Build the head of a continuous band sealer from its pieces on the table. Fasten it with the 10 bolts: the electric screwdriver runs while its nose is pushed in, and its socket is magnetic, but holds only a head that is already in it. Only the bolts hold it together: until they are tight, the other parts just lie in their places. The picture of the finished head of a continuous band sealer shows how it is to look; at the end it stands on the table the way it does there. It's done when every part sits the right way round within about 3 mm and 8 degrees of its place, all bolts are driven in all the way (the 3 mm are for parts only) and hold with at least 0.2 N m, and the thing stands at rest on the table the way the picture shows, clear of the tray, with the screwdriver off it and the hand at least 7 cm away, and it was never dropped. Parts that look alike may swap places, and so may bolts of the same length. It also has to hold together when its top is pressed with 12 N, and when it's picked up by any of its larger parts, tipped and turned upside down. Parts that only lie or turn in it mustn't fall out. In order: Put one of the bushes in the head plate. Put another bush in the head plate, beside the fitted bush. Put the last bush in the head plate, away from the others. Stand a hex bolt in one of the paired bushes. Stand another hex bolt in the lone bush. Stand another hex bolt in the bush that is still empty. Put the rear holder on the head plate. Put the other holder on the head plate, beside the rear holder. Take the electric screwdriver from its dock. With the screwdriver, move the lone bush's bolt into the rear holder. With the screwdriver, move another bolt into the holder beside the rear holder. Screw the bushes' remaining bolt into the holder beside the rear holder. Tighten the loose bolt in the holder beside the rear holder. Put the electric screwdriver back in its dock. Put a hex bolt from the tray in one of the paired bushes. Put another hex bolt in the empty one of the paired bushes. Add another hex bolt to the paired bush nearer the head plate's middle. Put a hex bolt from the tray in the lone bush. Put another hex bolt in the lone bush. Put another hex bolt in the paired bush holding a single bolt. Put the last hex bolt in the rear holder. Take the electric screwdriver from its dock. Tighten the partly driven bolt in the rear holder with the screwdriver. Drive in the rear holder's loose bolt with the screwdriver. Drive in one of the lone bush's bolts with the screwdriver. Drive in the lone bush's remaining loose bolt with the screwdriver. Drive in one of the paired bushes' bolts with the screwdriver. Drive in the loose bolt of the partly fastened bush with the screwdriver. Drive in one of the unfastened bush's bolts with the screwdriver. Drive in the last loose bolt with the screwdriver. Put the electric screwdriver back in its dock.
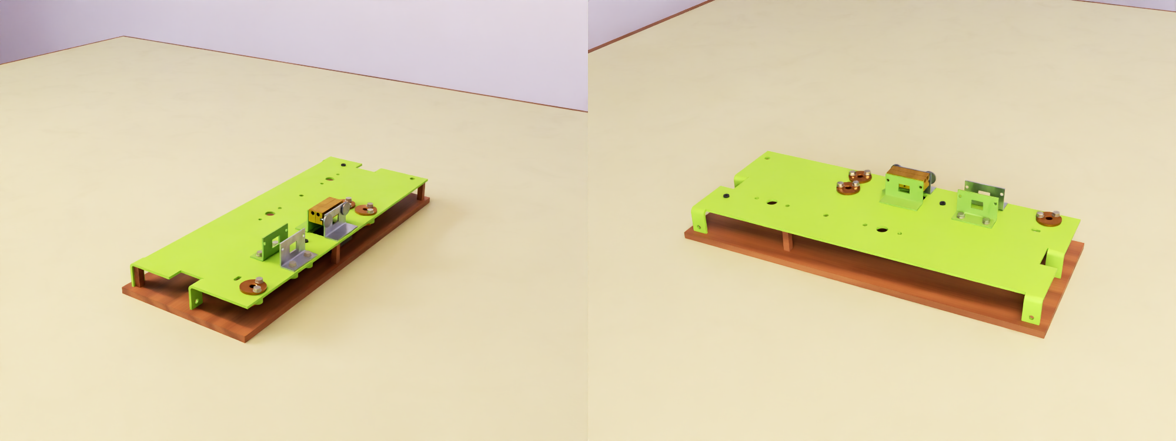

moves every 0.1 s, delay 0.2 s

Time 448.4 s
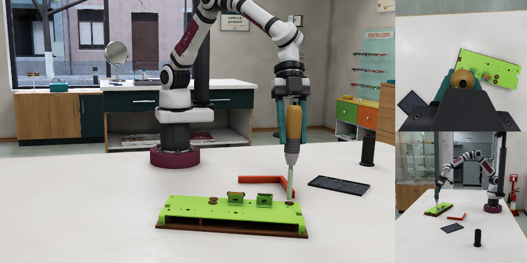C511 R555551470502593462400500494035

R500503498
R500503499
R500503500
R500503500
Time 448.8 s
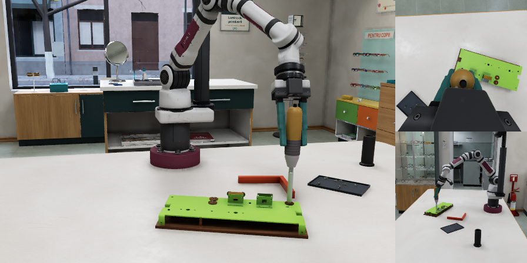C511 R555552470502592462400500494035

R500504500
hold
hold
R499503500
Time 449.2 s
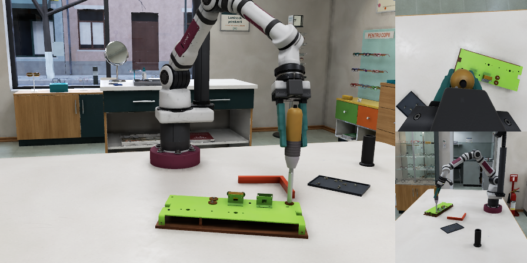C511 R555552470502592462400500494035

hold
R499503500
hold
R500501500
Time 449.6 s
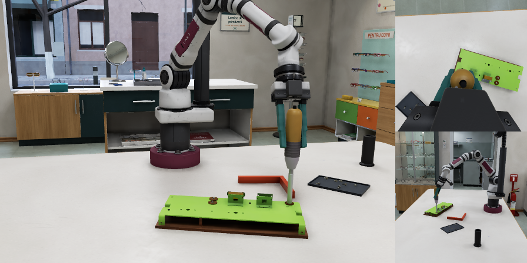C511 R555553470502592462400500494035

R500499500
R500499500
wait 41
R500499500
R500498501
R500496501
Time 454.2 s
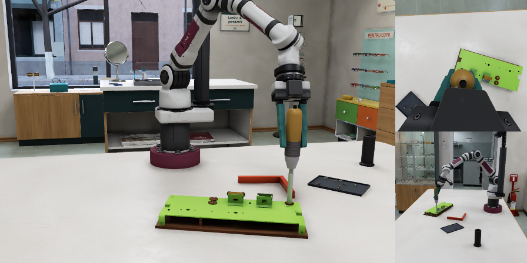C511 R555553470502593462400500494035

R500493500
R500490499
R499487499
R494482497
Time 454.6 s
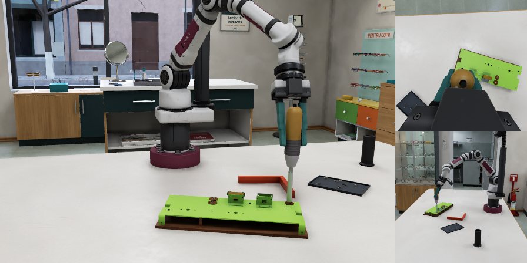C511 R555551470502593462400500494035

R488478494
R481484492
R476494491
R478503492
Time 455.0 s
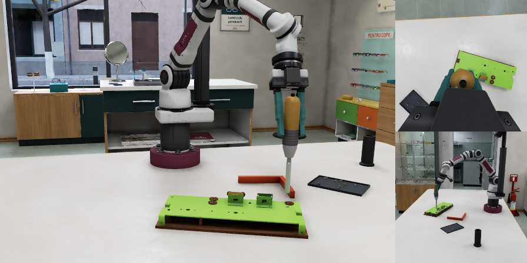C511 R552545468502593462400500494035

R484507493
R490509496
R494509498
R497507499
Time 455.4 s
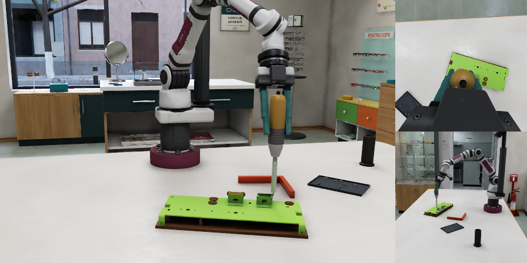C511 R543546465502593462400500494035

R499506500
R500504500
R500502500
R499501500
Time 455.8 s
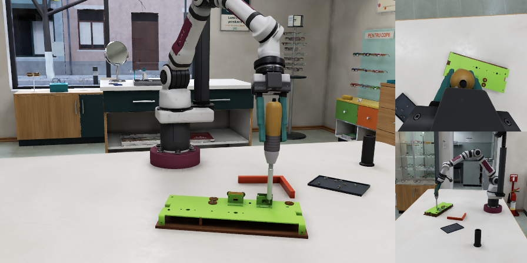C511 R542549464502593462400500494035

hold
R499500501
hold
hold
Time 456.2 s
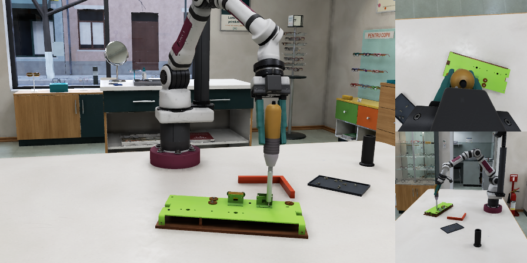C511 R542550464502593462400500494035

R500499500
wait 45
R501499500
R502500500
hold
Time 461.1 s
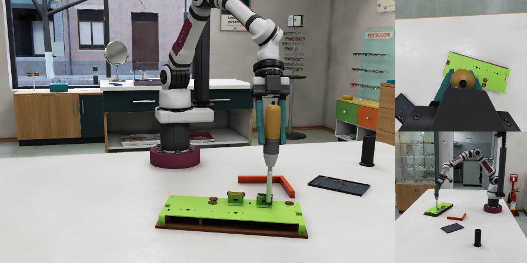C511 R542550464502593462400500494035

R501500500
hold
R500500500
R500500500
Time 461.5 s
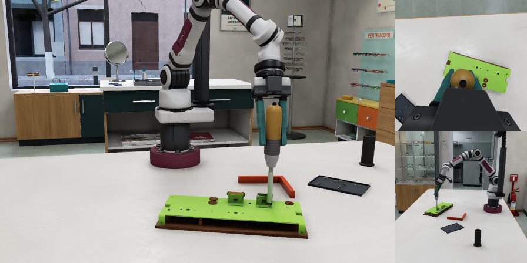C511 R542550464502593462400500494035

R500501500
hold
hold
R499499501
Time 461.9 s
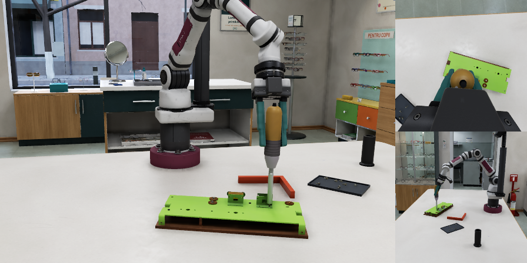C511 R542551464502593462400500494035

hold
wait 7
R501500500
R501501500
R501502500
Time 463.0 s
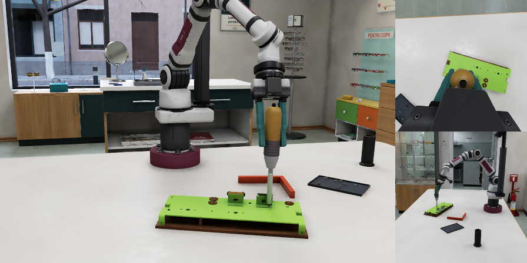C511 R542551465502593462400500494035

R501501501
R501501501
R500501500
hold
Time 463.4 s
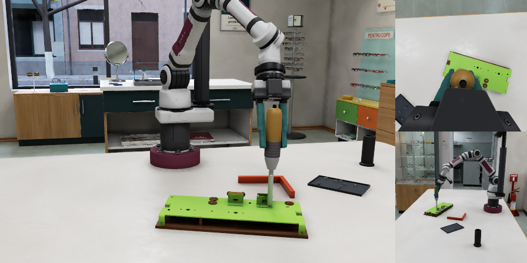C511 R542552465502592462400500494035

hold
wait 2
R500501501
hold
hold
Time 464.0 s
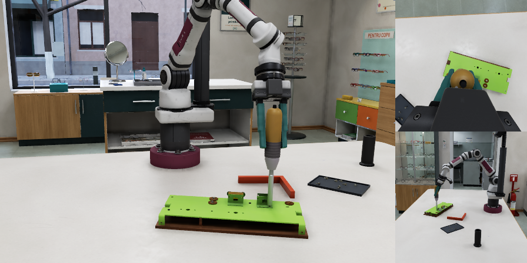C511 R542552465502592462400500494035

hold
R499500500
R499500499
hold
R500500498
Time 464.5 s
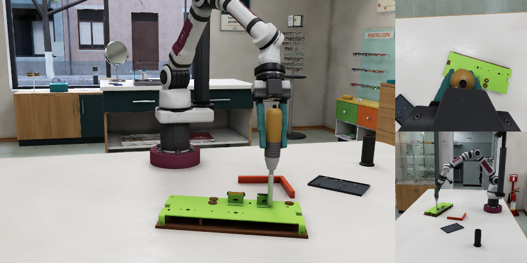C511 R542552465502592462400500494035

R501500499
hold
R501501500
R501502501
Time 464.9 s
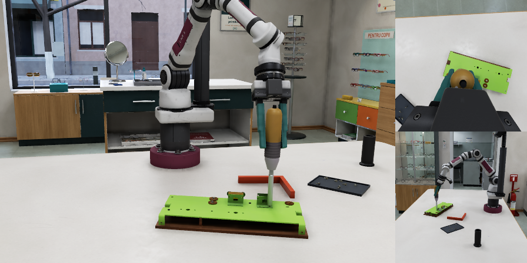C511 R542552464502593463400500494035

R500503500
R500504500
hold
R500504500
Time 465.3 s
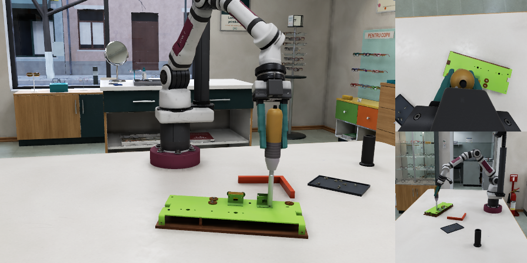C511 R543552464502593462400499494035

hold
hold
hold
R501503500
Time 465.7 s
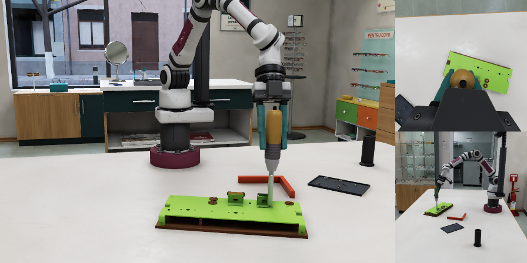C511 R542553464502593462400500494035

hold
hold
R500503500
R500502500
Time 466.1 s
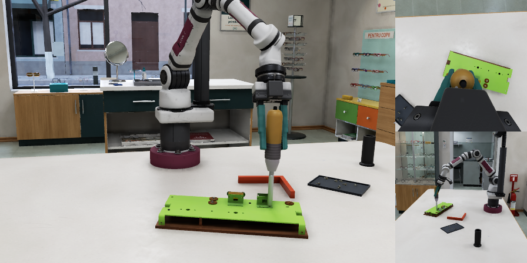C511 R543553464502593462400499494035

R500501500
R500500500
R500499500
hold
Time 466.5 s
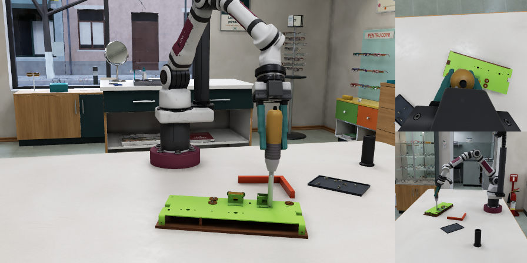C511 R543553464502593462400499494035

hold
hold
hold
hold
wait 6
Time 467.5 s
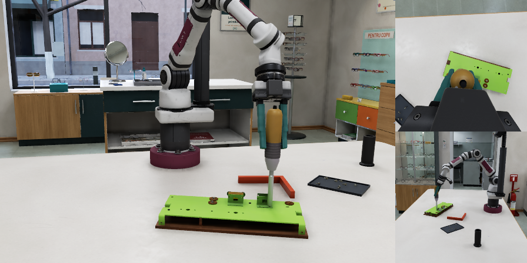C511 R542552464502592462400500494035

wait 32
R500500500
R500499500
R500497500
R500494500
R498490501
R495487501
R490482502498500499500
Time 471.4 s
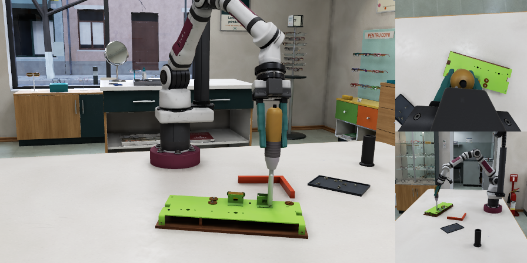C511 R542550465502593462400500494035

R483476504497500498500
R474472508497499498500
R463475512497499499500
R456484515
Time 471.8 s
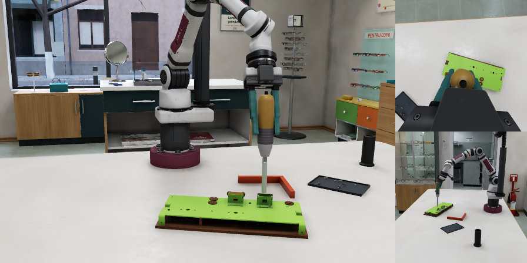C511 R535542467505591459400502493035

R453497517501501502500
R458508516503501503500
R468515513503501502500
R480518509503501502500
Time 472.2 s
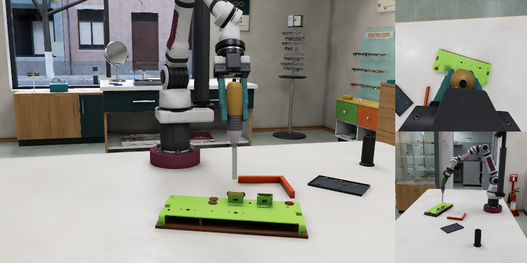C511 R517539473504591459400502493035

R488517505503501502500
R494513503
R497510502
R498508501
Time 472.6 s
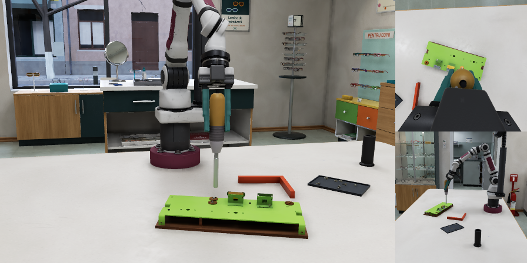C511 R512546475502592462400500494035

R499506501
R500504501
R500503500
R499502500
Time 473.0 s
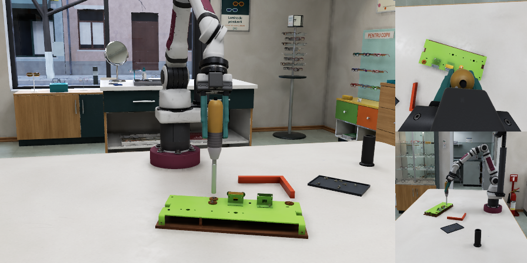C511 R511550476502592462400500494035

hold
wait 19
R500500500
R500501500
R501502501
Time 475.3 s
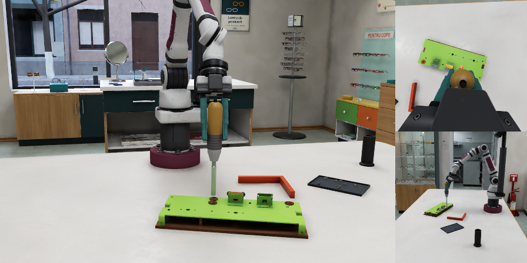C511 R511550476502592462400500494035

R501502501
R500503501
R500503500
R500503500
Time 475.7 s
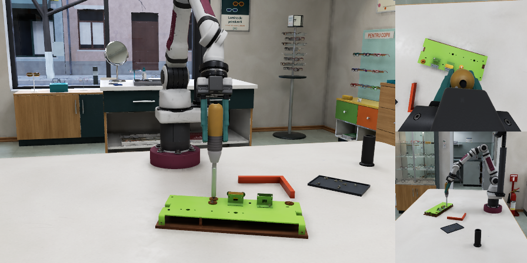C511 R511552476502592462400500494035

R500503500
R499503499
R500502499
hold
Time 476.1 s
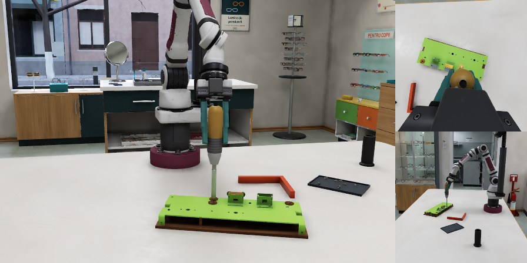C511 R511553476502592462400500494035

R500502500500500500500
hold
R500501500
R500500500
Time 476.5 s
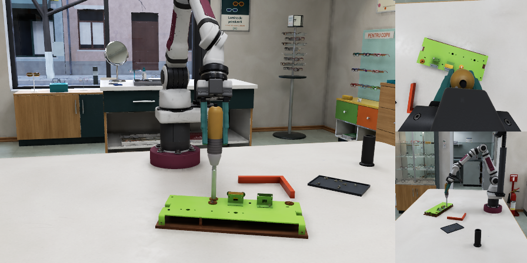C511 R511553476502593462400500494035

R500499501
R500499501
hold
hold
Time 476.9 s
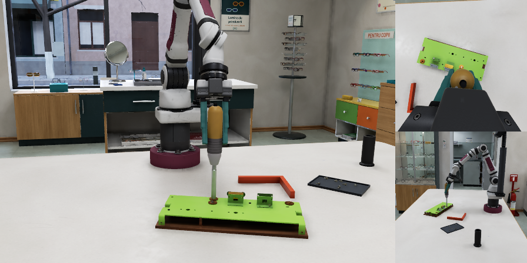C511 R511553476502593462400500494035

hold
hold
hold
hold
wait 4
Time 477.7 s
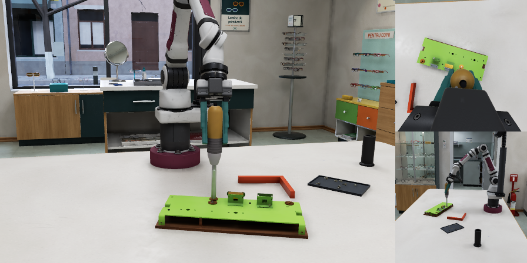C511 R511553476502593462400500494035

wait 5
R500498500
R500497501
R501496501
R501495501
R501492500
